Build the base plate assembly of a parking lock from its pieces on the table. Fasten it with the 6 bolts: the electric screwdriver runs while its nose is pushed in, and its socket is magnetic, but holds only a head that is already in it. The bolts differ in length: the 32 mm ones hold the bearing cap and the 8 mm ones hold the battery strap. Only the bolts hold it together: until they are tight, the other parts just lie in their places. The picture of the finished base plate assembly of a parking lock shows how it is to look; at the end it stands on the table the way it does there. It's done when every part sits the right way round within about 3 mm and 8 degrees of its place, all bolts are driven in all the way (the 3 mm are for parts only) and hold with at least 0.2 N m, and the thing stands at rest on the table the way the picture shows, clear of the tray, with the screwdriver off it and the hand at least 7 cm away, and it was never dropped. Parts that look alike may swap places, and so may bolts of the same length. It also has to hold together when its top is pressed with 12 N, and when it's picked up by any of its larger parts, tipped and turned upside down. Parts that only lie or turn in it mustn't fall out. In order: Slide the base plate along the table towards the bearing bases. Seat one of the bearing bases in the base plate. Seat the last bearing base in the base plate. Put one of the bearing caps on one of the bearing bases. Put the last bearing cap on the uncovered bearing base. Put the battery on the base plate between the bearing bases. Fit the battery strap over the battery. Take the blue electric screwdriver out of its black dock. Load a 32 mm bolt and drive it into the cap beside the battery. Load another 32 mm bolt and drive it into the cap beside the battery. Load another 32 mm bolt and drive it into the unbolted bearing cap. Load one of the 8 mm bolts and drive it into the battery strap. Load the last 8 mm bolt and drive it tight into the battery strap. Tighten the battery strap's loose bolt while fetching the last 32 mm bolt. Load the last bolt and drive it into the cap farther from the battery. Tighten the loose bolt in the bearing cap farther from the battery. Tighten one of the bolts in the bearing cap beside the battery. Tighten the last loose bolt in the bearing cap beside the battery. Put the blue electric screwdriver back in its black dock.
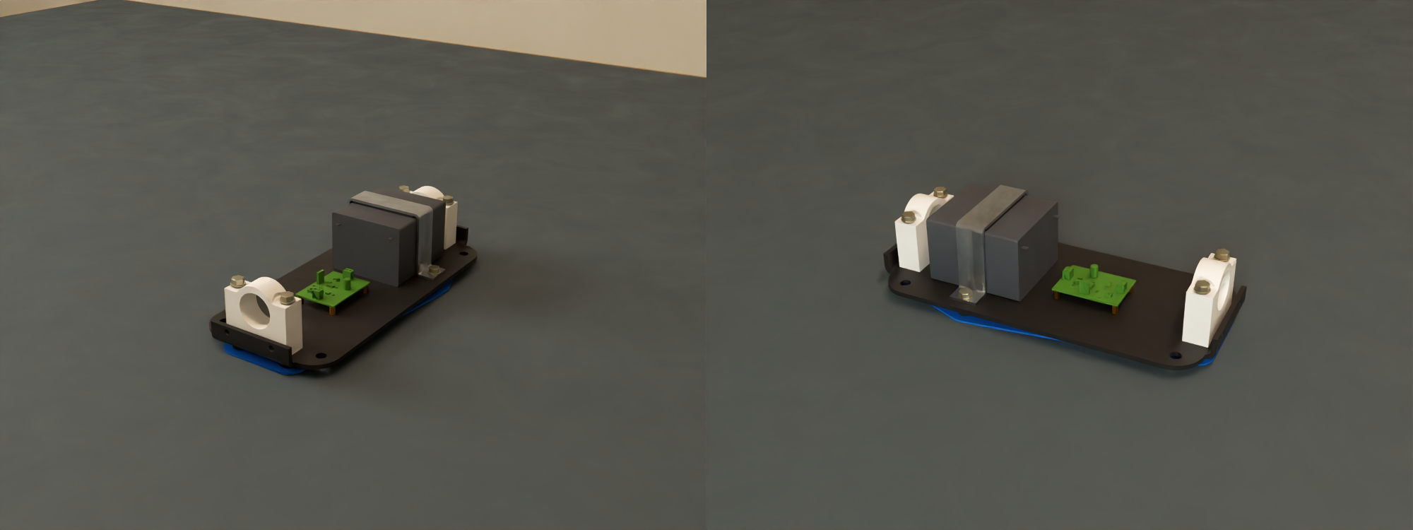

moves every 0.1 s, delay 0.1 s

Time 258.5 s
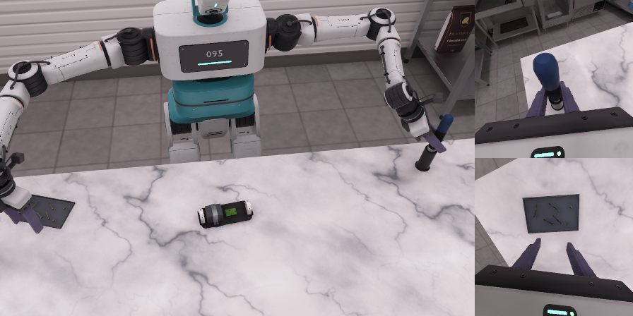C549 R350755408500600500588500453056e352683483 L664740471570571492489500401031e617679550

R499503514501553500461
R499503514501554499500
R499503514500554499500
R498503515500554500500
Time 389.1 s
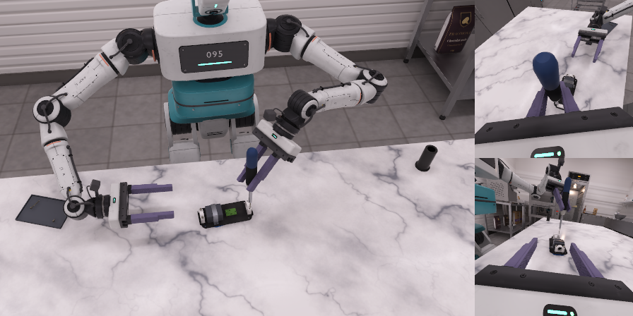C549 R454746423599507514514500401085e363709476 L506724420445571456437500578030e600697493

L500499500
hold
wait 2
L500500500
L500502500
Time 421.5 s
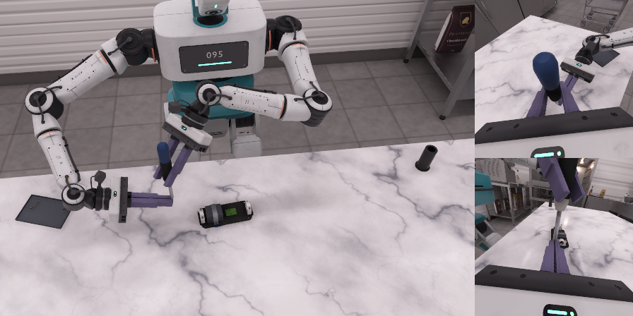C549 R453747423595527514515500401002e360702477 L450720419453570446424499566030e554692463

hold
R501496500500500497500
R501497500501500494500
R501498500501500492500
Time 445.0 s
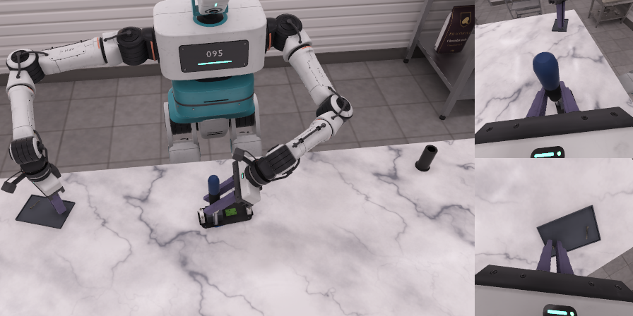C549 R366761425500600501425499567011e347683496 L479738412429570497492497600030e573706473

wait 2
R500502500
R500503500
R500505500
R500506500
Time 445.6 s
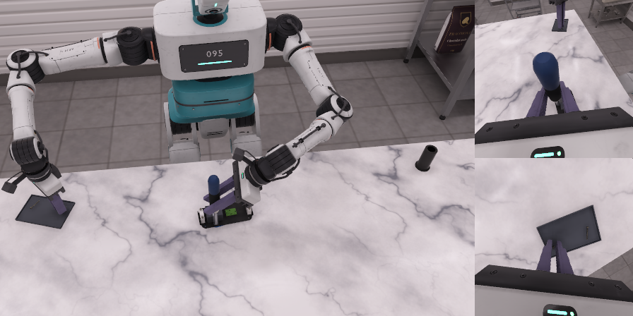C549 R366762425500600501425499567011e347683496 L479738412429570497492497600030e573706473

R500505500500501500500
R500503500
hold
hold
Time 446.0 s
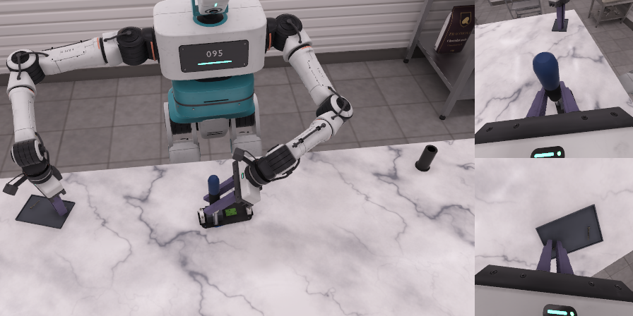C549 R366764425500600501426499567011e347683496 L479738412429570497492497600030e573706473

hold
hold
R500500500500500500497
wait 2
R500500500500500500497
hold
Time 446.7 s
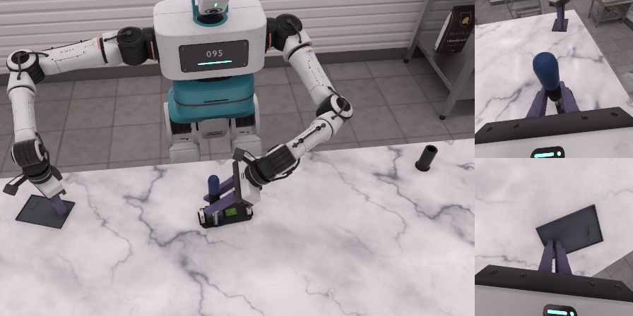C549 R366764425500600501426499567006e347683496 L479738412429570497492497600030e573706473

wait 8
R500499500
R499498499
R496496498
R494497498
R493499497
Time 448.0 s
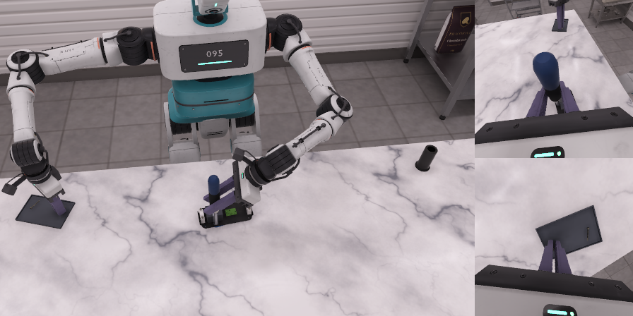C549 R365763425500600501426499567006e347683496 L479738412429570497492497600030e573706473

R494501497
R496503498
R497504499
hold
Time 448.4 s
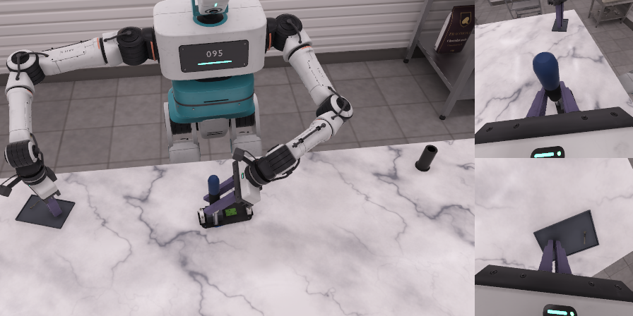C549 R363764424500600501426499567006e347683495 L479738412429570497492497600030e573706473

R500501500
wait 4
R500500500500500500505
hold
hold
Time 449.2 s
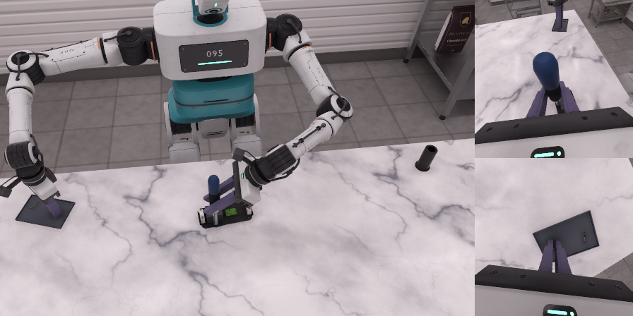C549 R363764424500600501426499567006e347683495 L479738412429570497492497600030e573706473

hold
hold
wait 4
R501496502500498500500
R503492504500496500500
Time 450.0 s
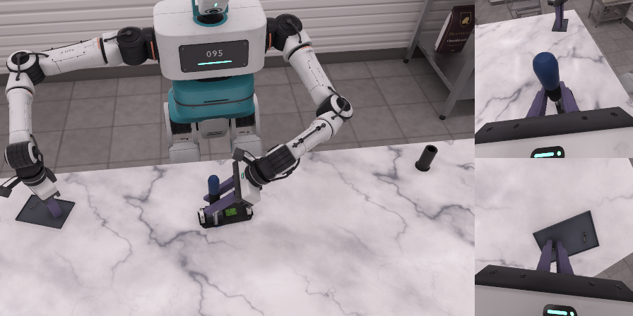C549 R363764424500600501426499567011e347683496 L479738412429570497492497600030e573706473

R506489508500493500500
R509487511500490500500
R508489511500490500500
R506493509500492499500
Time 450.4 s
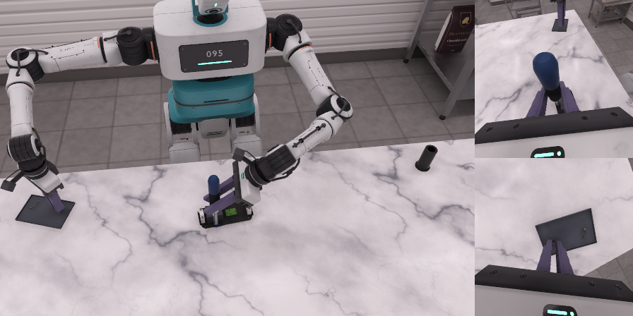C549 R366759427499600500418499558011e346682500 L479738412429570497492497600030e573706473

R503497505
R501499501500499500500
hold
hold
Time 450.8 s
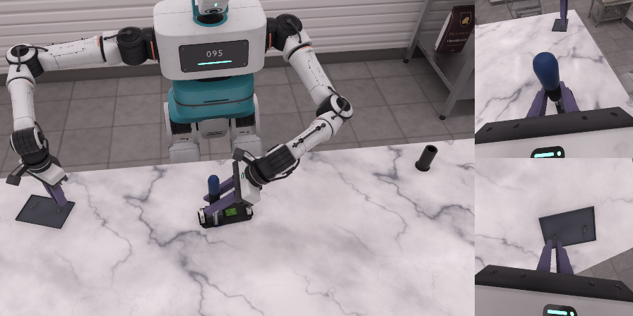C549 R367757429499600500415500553011e345681501 L479738412429570497492497600030e573706473

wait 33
R500501500
R500502500
R500505500500501500500
R500510499500502500500
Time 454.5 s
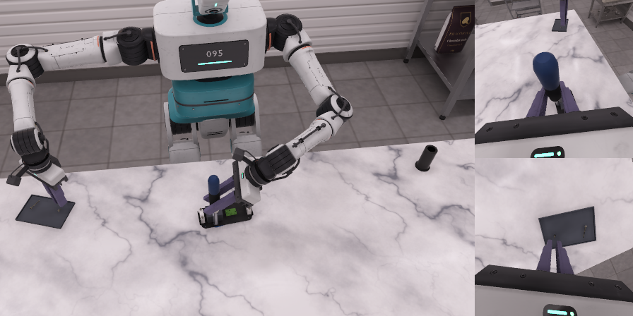C549 R367758429500600500415500553011e345681501 L479738412429570497492497600030e573706473

R499513498500502500500
R499512498
R499509499500501500500
R499505499
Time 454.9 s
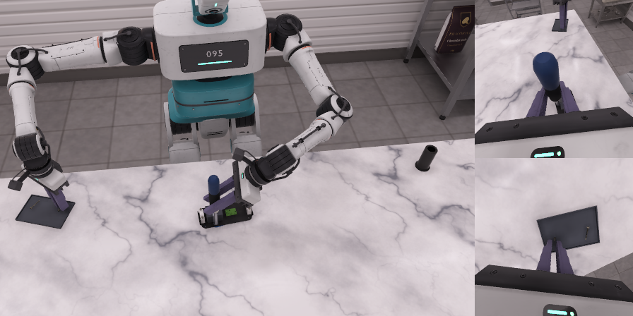C549 R366763429500600500417500555011e346682499 L479738412429570497492497600030e573706473

R500503500
hold
hold
hold
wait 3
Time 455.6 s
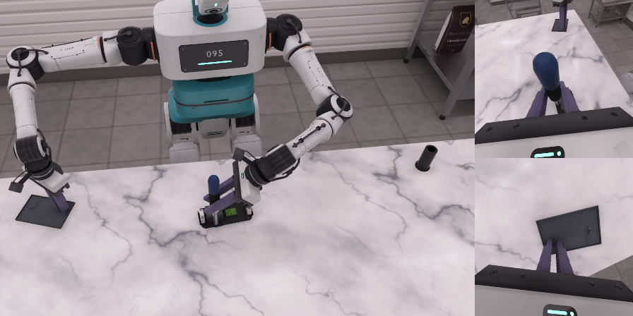C549 R366764429500600500417500556011e346682499 L479738412429570497492497600030e573706473

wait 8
R500501500500500500489
hold
hold
hold
hold
R500501500
hold
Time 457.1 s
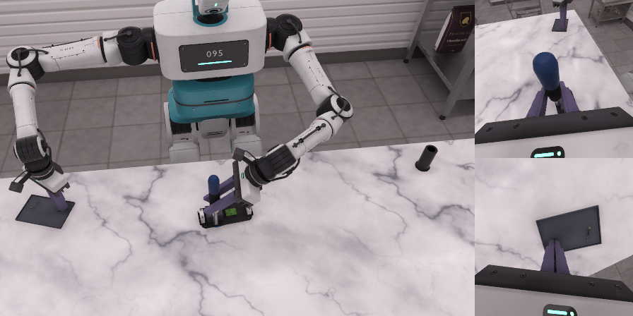C549 R366764429500600500417500556001e346682499 L479738412429570497492497600030e573706473

hold
hold
hold
hold
